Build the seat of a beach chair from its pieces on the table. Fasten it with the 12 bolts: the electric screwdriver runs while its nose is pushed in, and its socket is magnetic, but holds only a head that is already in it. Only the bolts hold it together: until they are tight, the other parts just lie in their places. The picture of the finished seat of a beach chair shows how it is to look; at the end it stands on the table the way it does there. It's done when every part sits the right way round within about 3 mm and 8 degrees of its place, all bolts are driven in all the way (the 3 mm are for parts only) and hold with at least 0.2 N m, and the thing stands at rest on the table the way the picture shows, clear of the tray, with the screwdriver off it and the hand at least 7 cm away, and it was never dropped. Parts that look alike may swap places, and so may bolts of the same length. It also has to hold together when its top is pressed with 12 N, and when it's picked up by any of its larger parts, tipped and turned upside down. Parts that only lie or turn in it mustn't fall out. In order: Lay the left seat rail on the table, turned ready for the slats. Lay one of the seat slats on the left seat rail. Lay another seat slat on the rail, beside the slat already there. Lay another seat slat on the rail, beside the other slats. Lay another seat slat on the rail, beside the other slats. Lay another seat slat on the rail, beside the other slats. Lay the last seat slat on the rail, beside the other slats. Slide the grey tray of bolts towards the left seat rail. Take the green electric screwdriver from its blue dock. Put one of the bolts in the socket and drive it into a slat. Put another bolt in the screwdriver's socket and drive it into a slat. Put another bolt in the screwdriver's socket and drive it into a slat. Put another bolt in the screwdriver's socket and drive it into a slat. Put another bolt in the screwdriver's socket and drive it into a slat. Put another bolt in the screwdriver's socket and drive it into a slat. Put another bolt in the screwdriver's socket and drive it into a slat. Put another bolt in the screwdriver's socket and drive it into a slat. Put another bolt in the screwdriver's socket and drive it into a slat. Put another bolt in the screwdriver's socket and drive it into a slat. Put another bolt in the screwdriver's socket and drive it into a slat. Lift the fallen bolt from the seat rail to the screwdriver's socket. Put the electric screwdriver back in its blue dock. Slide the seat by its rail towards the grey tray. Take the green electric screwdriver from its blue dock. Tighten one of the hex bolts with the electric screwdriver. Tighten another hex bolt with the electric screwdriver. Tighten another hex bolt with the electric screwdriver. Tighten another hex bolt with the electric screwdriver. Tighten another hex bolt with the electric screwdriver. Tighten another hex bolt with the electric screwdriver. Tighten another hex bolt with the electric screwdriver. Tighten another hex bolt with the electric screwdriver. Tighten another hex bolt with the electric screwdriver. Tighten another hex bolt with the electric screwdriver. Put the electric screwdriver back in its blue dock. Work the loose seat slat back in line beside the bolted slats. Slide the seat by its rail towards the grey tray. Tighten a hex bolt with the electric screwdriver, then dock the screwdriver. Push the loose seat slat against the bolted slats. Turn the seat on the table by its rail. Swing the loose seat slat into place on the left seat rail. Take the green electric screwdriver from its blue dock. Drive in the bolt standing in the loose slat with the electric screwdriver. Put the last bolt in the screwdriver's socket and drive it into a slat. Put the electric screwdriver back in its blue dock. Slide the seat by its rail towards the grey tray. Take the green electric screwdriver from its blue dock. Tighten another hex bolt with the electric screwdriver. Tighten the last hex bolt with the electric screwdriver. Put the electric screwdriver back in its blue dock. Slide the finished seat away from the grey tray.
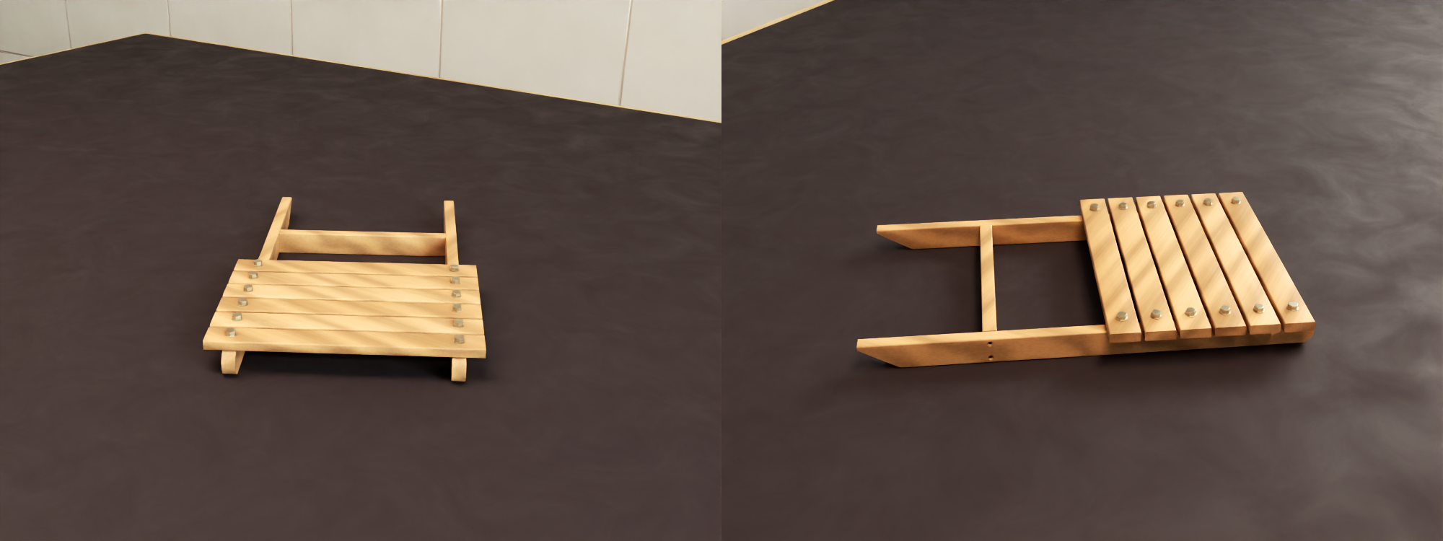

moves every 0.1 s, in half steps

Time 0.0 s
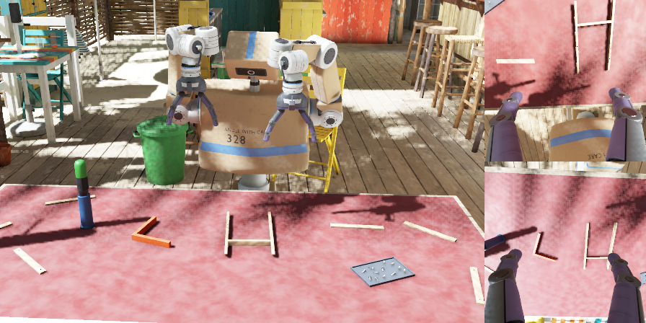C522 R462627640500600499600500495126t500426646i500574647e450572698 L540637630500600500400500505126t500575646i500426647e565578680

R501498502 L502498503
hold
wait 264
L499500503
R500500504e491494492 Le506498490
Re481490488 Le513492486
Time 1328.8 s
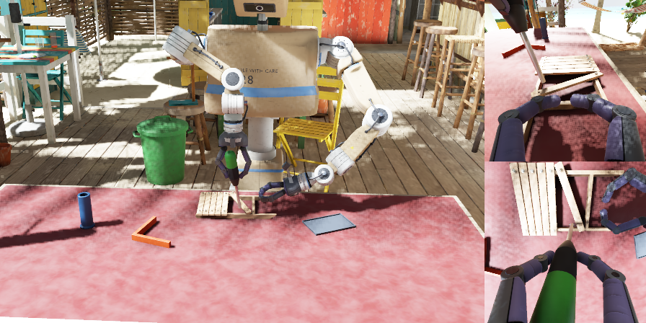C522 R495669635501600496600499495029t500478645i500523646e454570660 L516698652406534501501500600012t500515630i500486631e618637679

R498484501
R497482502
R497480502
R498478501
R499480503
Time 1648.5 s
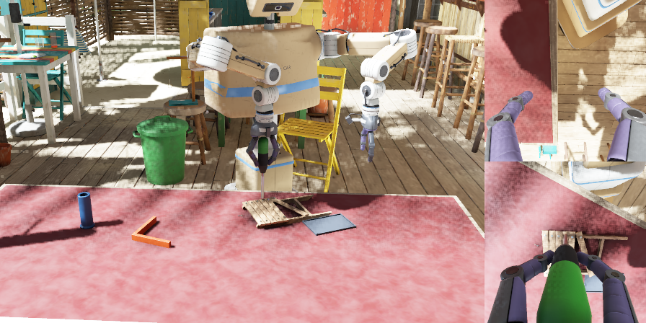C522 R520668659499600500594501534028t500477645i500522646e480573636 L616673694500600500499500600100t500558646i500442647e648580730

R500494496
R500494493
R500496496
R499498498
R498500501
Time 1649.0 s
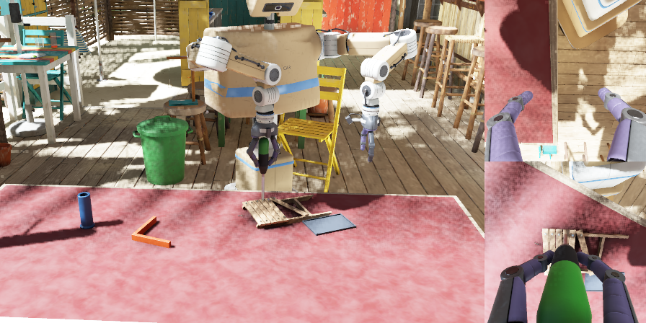C522 R520668658499600500594501534028t500477645i500522646e480573636 L616673694500600500499500600100t500558646i500442647e648580730

R499502503
R499502503
R499502503
R498504501
R498508501
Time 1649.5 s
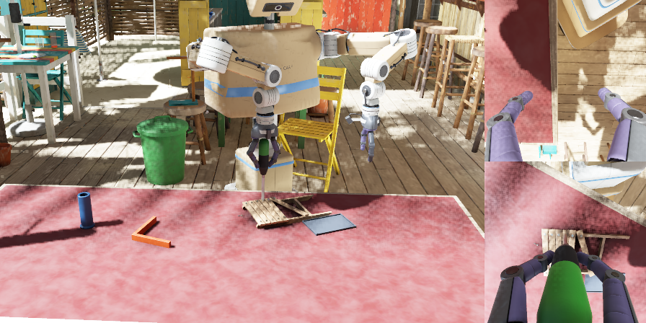C522 R520670658499600500594501534028t500477645i500522646e480574636 L616673694500600500499500600100t500558646i500442647e648580730

R498510501
R497508502
hold
R497504502
hold
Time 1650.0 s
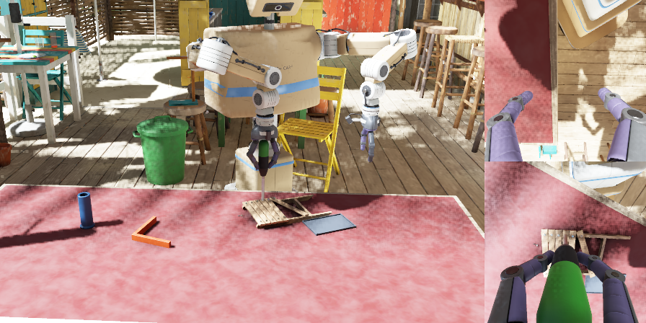C522 R520671658499600500594501534028t500478645i500522646e480575636 L616673694500600500499500600100t500558646i500442647e648580730

R498504501
hold
hold
hold
hold
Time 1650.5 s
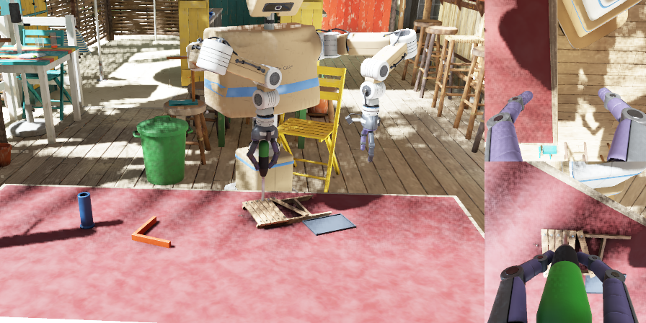C522 R520671658499600500594501534028t500478645i500522646e480575636 L616673694500600500499500600100t500558646i500442647e648580730

R497504502
hold
hold
hold
R499504503
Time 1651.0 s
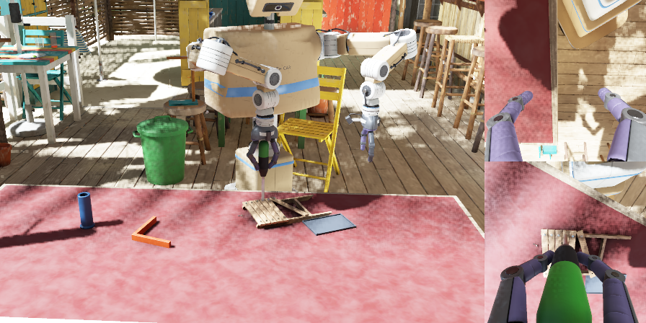C522 R520671658499600500594501534028t500478645i500522646e480575636 L616673694500600500499500600100t500558646i500442647e648580730

hold
hold
R497504502
hold
hold
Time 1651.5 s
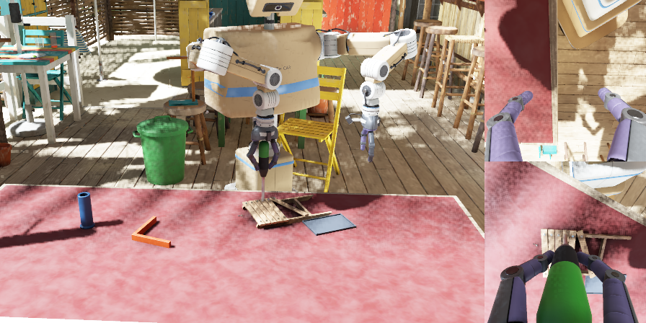C522 R520671658499600500594501534028t500477645i500522646e481575636 L616673694500600500499500600100t500558646i500442647e648580730

hold
hold
hold
hold
hold
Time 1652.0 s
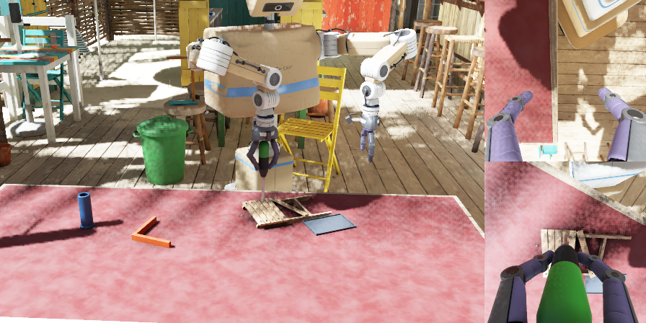C522 R520671658499600500594501534028t500477645i500522646e480575636 L616673694500600500499500600100t500558646i500442647e648580730

hold
hold
hold
hold
hold
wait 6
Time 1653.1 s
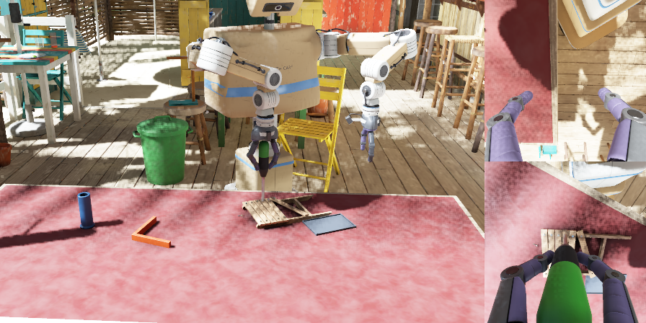C522 R520671658499600500594501534028t500477645i500522646e480575636 L616673694500600500499500600100t500558646i500442647e648580730

hold
hold
hold
hold
hold
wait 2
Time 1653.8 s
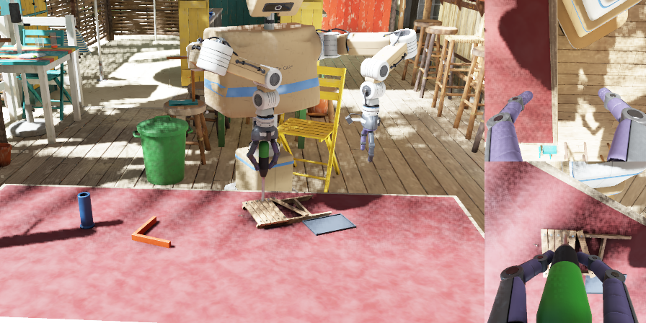C522 R520671658499600500594501534028t500477645i500522646e480575636 L616673694500600500499500600100t500558646i500442647e648580730

hold
hold
hold
hold
hold
hold
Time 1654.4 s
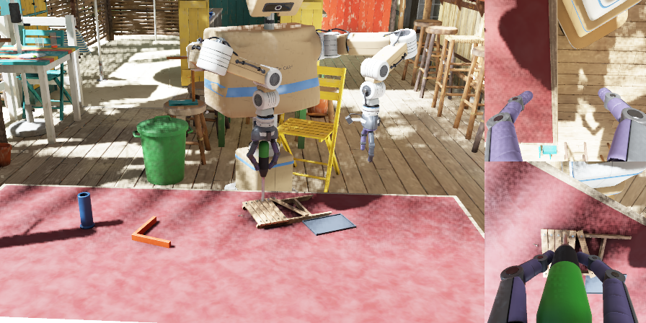C522 R520671658499600500594501534028t500477645i500522646e480575636 L616673694500600500499500600100t500558646i500442647e648580730

hold
hold
hold
hold
hold
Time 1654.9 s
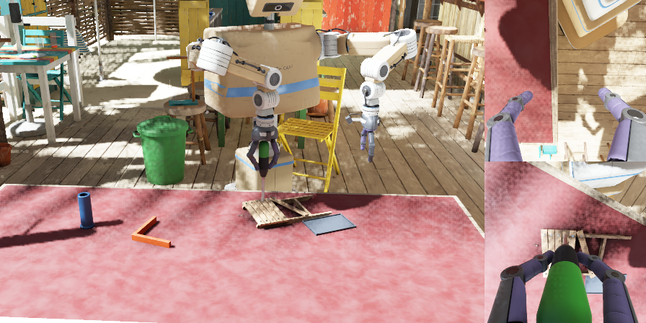C522 R520671658499600500594501534028t500477645i500522646e480575636 L616673694500600500499500600100t500558646i500442647e648580730

hold
hold
hold
hold
hold
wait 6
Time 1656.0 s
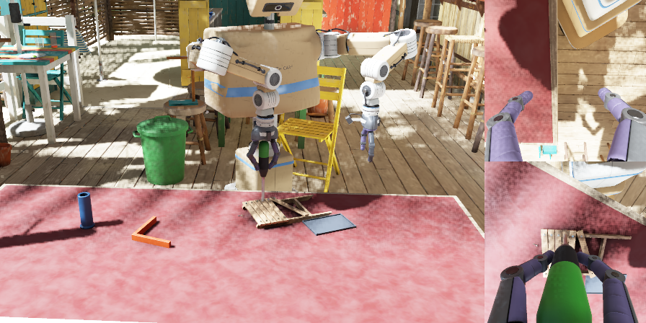C522 R520671658499600500594501534028t500477645i500522646e480575636 L616673694500600500499500600100t500558646i500442647e648580730

hold
hold
hold
hold
hold
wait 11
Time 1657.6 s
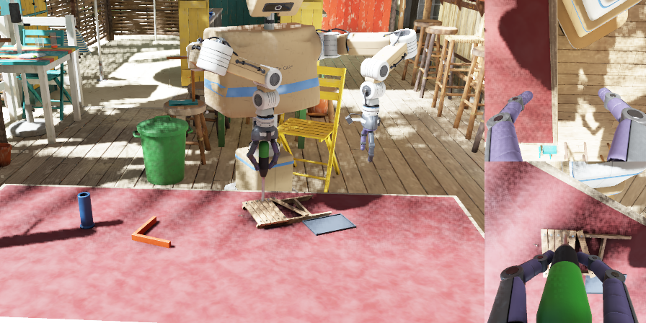C522 R520671658499600500594501534028t500477645i500522646e480575636 L616673694500600500499500600100t500558646i500442647e648580730

hold
hold
hold
hold
hold
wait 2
